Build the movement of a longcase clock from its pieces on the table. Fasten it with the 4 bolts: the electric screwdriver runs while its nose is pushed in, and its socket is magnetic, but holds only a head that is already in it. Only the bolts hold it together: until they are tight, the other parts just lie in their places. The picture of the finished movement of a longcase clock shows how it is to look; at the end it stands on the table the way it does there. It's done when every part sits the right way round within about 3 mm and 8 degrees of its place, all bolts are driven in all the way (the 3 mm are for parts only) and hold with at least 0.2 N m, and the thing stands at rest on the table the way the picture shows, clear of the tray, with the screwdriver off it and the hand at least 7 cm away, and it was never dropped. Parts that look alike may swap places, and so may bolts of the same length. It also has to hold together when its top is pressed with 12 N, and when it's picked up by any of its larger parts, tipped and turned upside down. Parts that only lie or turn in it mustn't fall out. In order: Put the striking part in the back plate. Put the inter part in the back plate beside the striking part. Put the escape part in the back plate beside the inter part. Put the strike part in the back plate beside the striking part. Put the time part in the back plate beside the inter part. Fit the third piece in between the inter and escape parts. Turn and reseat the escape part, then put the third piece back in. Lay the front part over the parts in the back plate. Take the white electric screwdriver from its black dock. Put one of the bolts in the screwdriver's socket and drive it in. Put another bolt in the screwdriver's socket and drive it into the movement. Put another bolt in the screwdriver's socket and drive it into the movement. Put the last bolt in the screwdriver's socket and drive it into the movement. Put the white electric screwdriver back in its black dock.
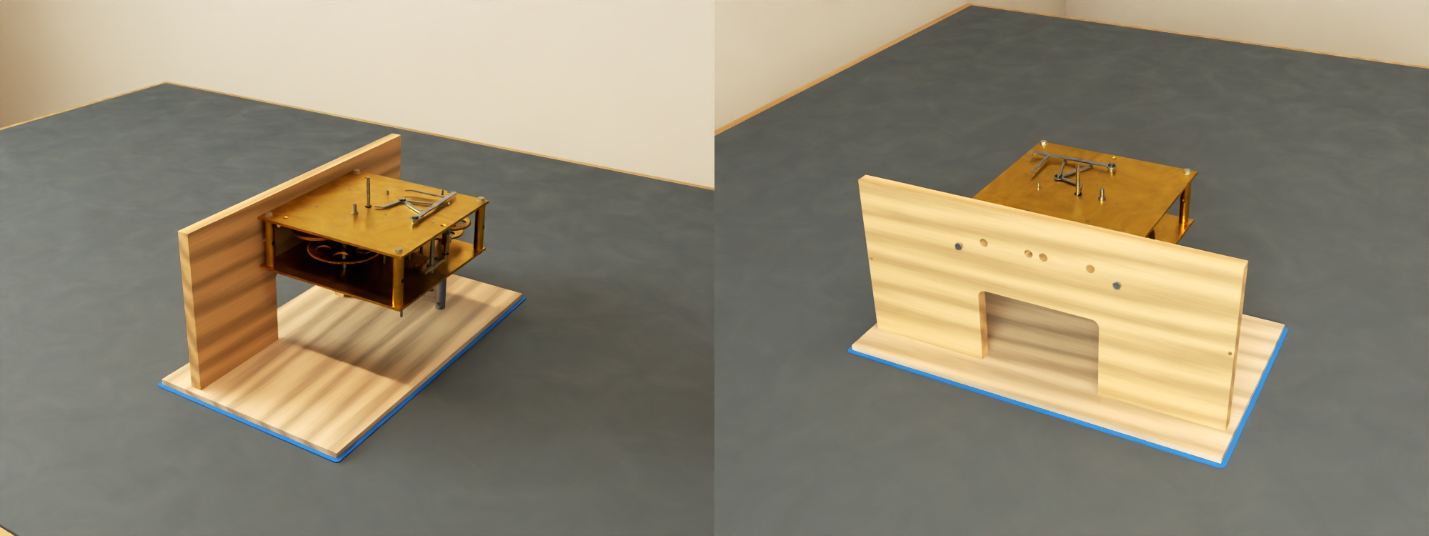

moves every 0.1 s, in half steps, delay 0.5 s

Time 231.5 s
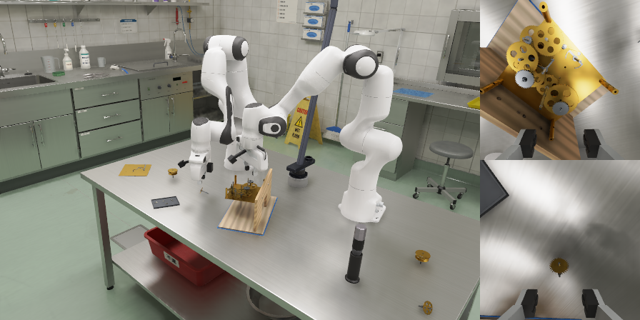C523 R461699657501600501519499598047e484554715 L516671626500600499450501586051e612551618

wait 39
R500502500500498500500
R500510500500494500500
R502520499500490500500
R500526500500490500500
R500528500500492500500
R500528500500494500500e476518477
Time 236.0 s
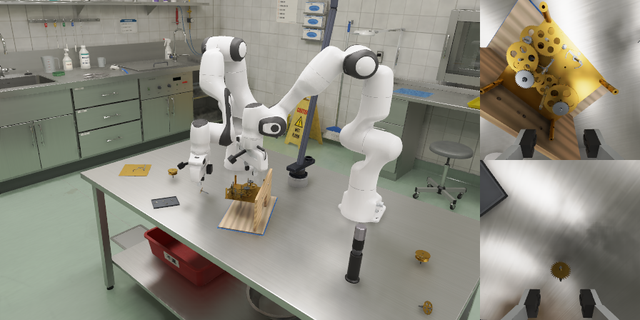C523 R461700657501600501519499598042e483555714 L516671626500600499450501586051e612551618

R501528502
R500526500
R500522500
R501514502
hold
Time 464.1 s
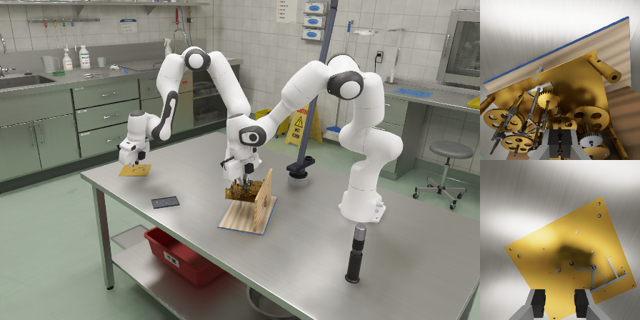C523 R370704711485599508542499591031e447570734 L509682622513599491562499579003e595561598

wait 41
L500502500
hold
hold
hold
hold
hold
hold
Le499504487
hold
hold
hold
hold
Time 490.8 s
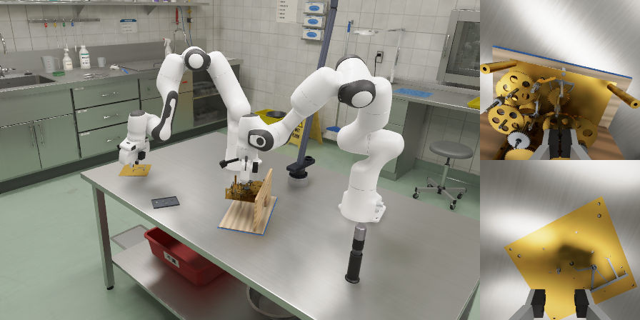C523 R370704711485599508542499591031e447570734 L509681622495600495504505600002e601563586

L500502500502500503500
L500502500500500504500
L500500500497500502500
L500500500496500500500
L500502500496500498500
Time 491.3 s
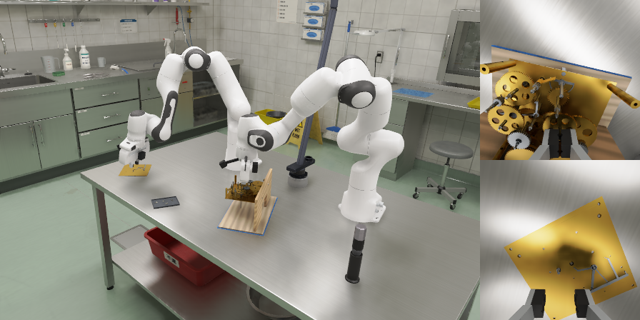C523 R370704711485599508542499591031e447570734 L509681622496600496504504600002e601563585

L502502499498500497500
L502502499501500497500
L502502499503500501500
L500502500503500501500
hold
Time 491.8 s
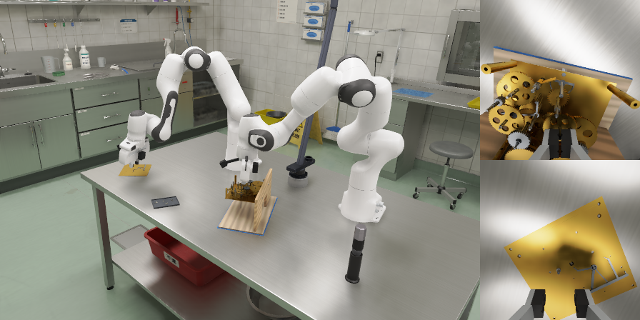C523 R370704711485599508542499591031e447570734 L509681622494600495504505600002e601563586

L500500500
hold
hold
hold
hold
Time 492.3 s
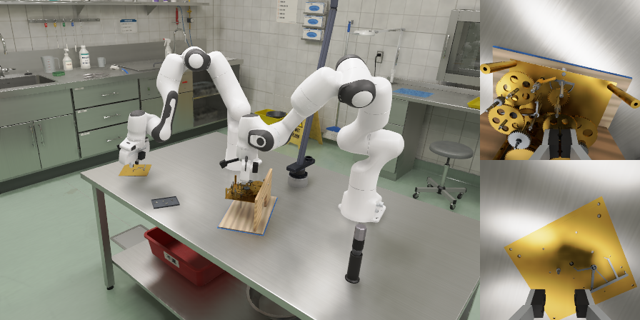C523 R370704711485599508542499591031e447570734 L509681622495600496504505600002e601563586

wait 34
L498498501501502502500
hold
L500500500
hold
L500502500
hold
L500502500
L500502500
L500502500498500501500
L500502500497500499500
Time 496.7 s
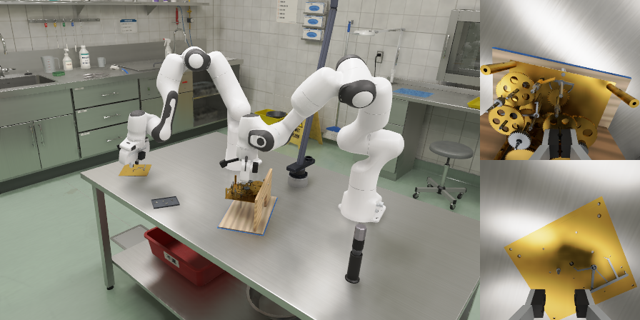C523 R370704711485599508542499591031e447570734 L509681622494600496505504600002e601563585

hold
L500502500501500497500
L500502500503500498500
hold
L500502500504500502500
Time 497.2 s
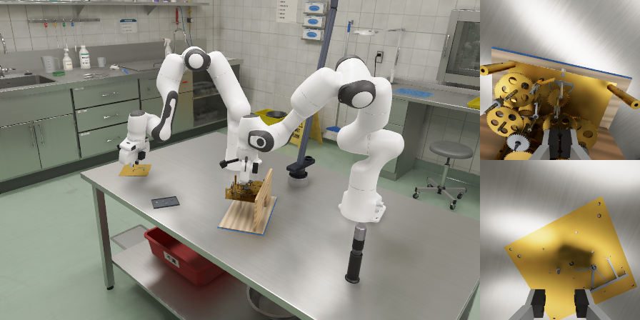C523 R370704711485599508542499591031e447570734 L509681622494600496505504600002e601563585

L500502500502500503500
L500502500500500504500
L501500502497500502500
L501500502496500500500
L500502500496500498500
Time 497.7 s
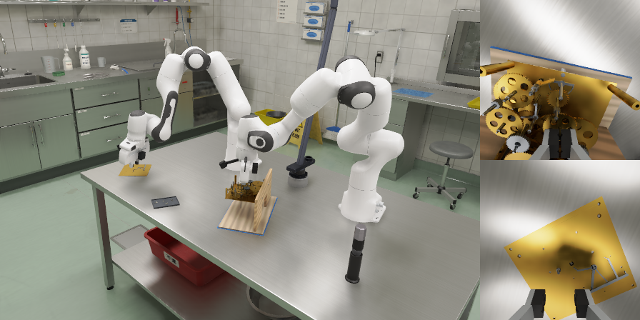C523 R370704711485599508542499591031e447570734 L509682622495600497505504600002e600564585

L500502500498500497500
L500502500501500497500
L502502499503500501500
L502502499503500501500
hold
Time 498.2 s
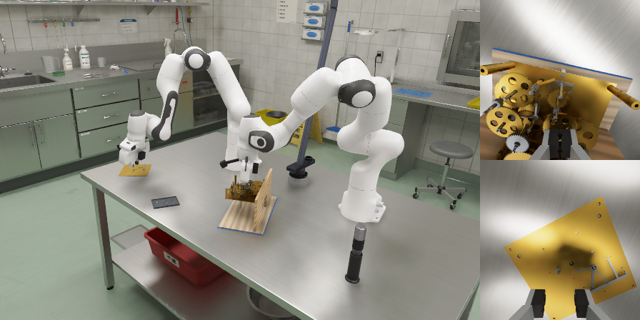C523 R370704711485599508542499591031e447570734 L509682622493600495505505600002e601563586

hold
hold
hold
hold
Le499496510
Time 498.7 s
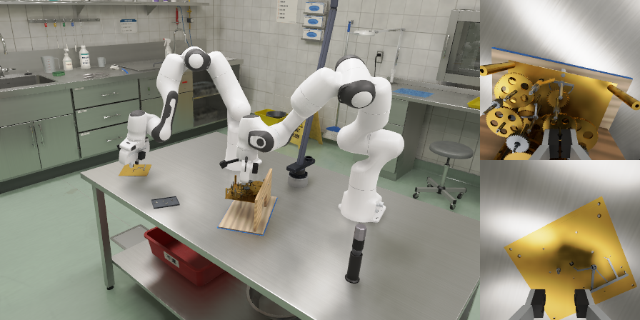C523 R370704711485599508542499591031e447570734 L509682622494600496505504600002e600563585

hold
hold
hold
hold
hold
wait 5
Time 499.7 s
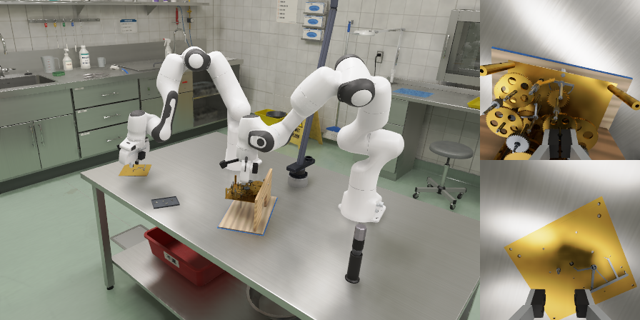C523 R370704711485599508542499591031e447570734 L509682622494600496505504600002e600563587

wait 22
L500500500502498499500
L500500500502494499500
L500500500503492501500
L500502500503488501500
L499500498503488501500
L501500497503488501500
L501500497503490501500
L500502500502492499500
L500502500500496496500
L500502500500496496500
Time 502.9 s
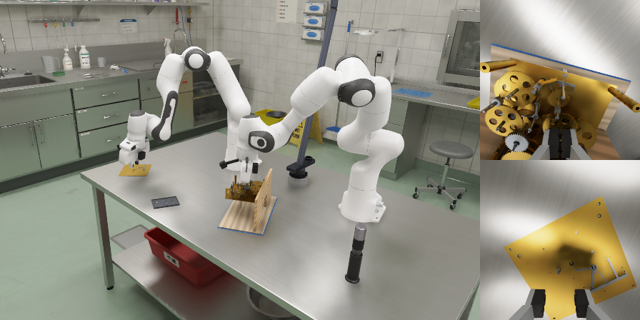C523 R370704711485599508542499591031e447570734 L509682622494600497499503600002e601563587

L500500500
L499500498501498497500
hold
hold
L500502500
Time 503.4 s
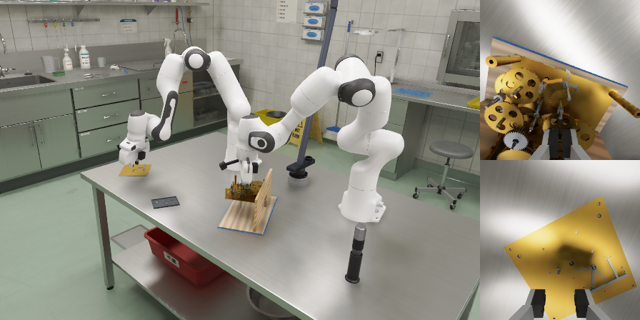C523 R370704711485599508542499591031e447570734 L509682622495600498491501600002e600563587

hold
hold
hold
hold
hold
hold
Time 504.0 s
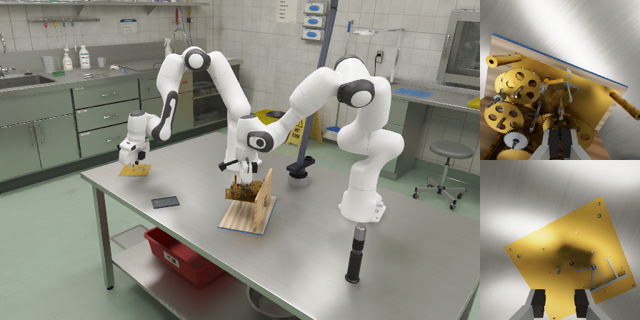C523 R370704711485599508542499591031e447570734 L509682621497600499489501599002e600563586

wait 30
L500500500499500503500
L502500499498498505500
L503500501497498506500
L503500501498498505500
L502500499499494503500
L502500499503490501500
L500502500502488499500
L499502498502490499500
L501502497501494497500
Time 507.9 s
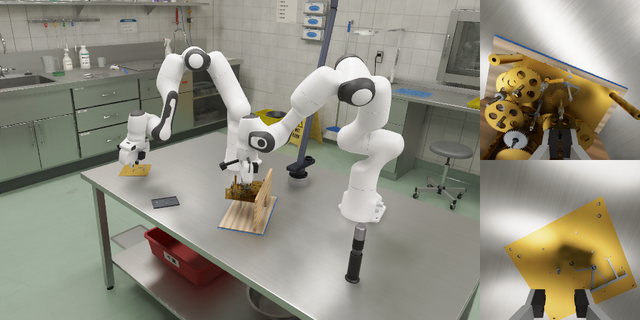C523 R370704711485599508542499591031e447570734 L509682621494600498488502599002e601562588

L502502499501498497500
L500502500500502496500
L500502500500504496500
L500502500500502496500
L500500500
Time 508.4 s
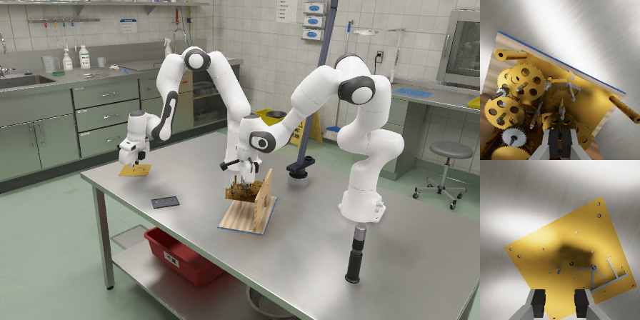C523 R370704711485599508542499591031e447570734 L509682621493600498481501598002e601562589

hold
hold
hold
hold
hold
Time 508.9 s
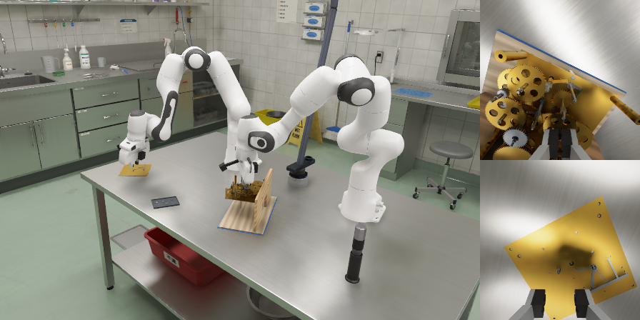C523 R370704711485599508542499591031e447570734 L509682621496600498481501598002e600562588

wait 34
L500500500500494500500
L499502503500490500500
L499502503500492500500
hold
L500500500
hold
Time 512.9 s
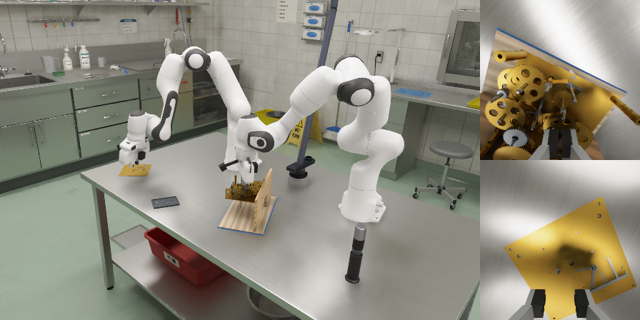C523 R370704711485599508542499591031e447570734 L509682621497600498481501598002e600562588

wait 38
L500500500500502500500
L501500497500506500500
L501500497500506500500
L499500498500504500500
L500502500
hold
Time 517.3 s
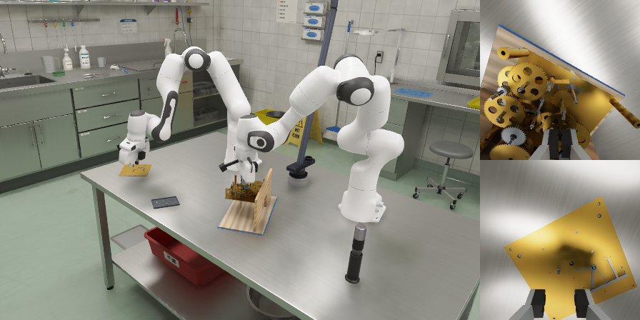C523 R370704711485599508542499591031e447570734 L509682622497600498476501597002e600562588

hold
hold
hold
hold
hold
hold
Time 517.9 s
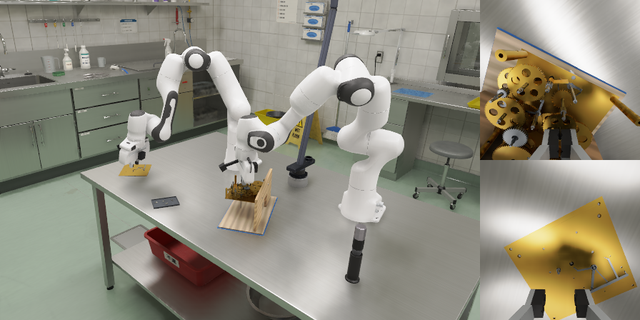C523 R370704711485599508542499591031e447570734 L509682621497600498480501598002e600562588

hold
hold
hold
hold
hold
hold
hold
hold
hold
hold
hold
hold
hold
hold
hold
hold
hold
hold
hold
hold
hold
hold
hold
hold
hold
hold
hold
hold
hold
hold
hold
hold
hold
L500500500
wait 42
L500500500500500500514
L500500500500500500506
hold
hold
L501500502
hold
hold
hold
hold
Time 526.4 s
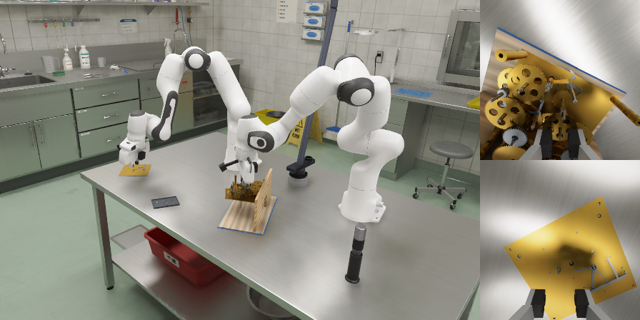C523 R370704711485599508542499591031e447570734 L509682621497600498480501598010e600562588

L500500500500504500500
L502500499500512500500
L502500499501522497500
L500500500500530496500
L497500499498540497500
L500500500498552497500
L502500499501560497500
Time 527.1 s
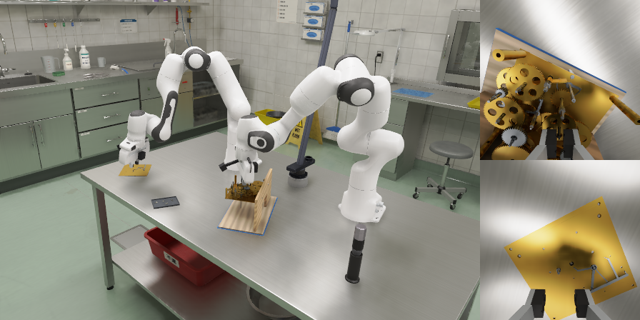C523 R370704711485599508542499591031e447570734 L509682622496600498482501598007e600562588

L500500500499566498500
L500500500499568498500
L499500503499568498500
L499500498500566500500
L500500500500562500500
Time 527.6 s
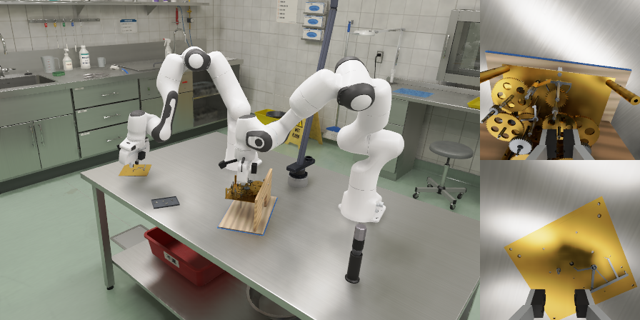C523 R370704711485599508542499591031e447570734 L509682622499600498519502598007e600565583

L501500497500552500500
L500500500500544500500
L500500500499532498500
L500500500499522498500
L500500500500512500500e500510488
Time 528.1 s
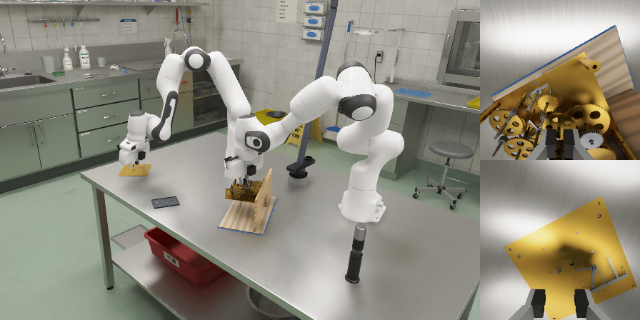C523 R370704711485599508542499591031e447570734 L509681622498600499573502568007e600569576

L500500500500504500493
hold
hold
L500500500500500500500
hold
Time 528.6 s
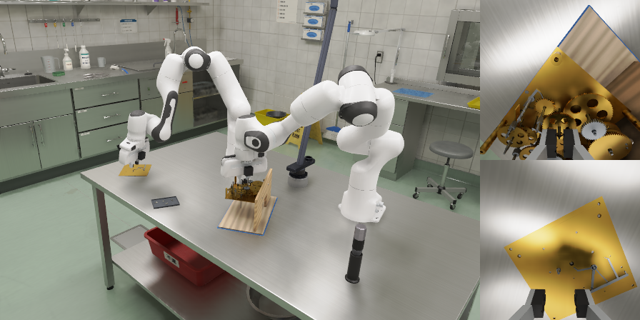C523 R370704711485599508542499591031e447570734 L509681622499600499592502540007e600572572

hold
hold
hold
hold
hold
hold
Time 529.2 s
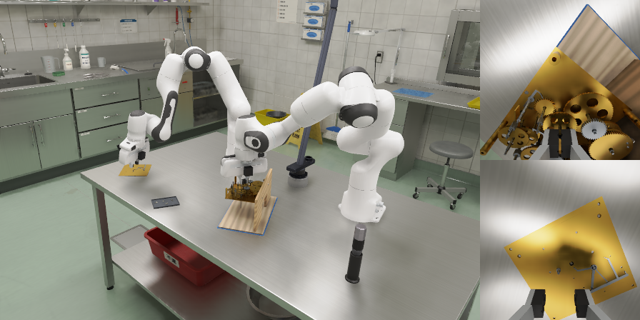C523 R370704711485599508542499591031e447570734 L509681622499600499592502540002e600573570

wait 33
L500498500
L500494500
L502492499499498503500
L502492499500496504500
L501494502500488504500
L500496500500478504500
L500498500501466502500
L501500497503456501500
L500500500503450501500
L501500502504446502500
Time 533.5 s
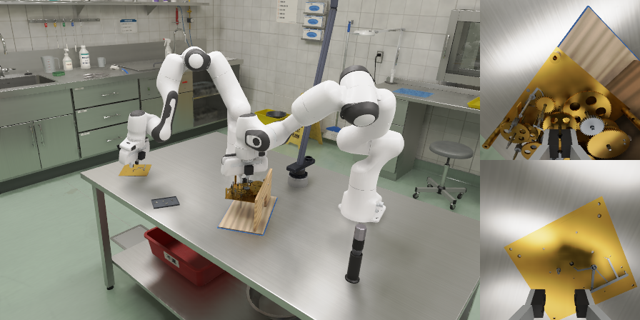C523 R370704711485599508542499591031e447570734 L509680622497600499591503541002e602572571

L501500502501444502500
L500500500501442502500
L498500501504442502500
L500500500504444502500
L500500500503450501500
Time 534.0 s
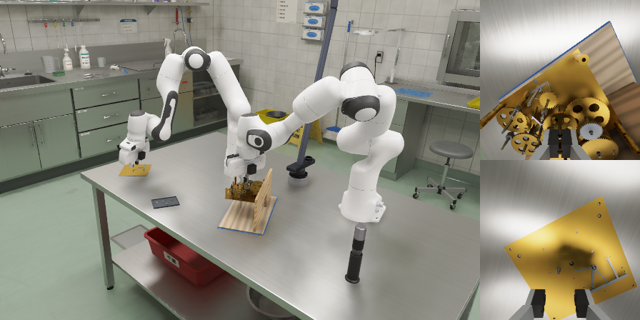C523 R370704711485599508542499591031e447570734 L509680621495600499572504569002e602569575

L500498500501458502500
L499500498501466502500
L500500500501476502500
L501500502500486500500
L501500502500494500500
